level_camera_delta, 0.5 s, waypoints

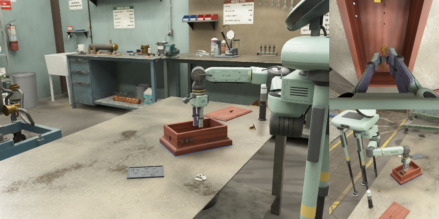R 156 492 1493, 1 100 0, -38 0 92, 23. Base. Camera 1359, -1 27 96, 100 3 0

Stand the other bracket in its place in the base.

R550449532495524489500 B500499500
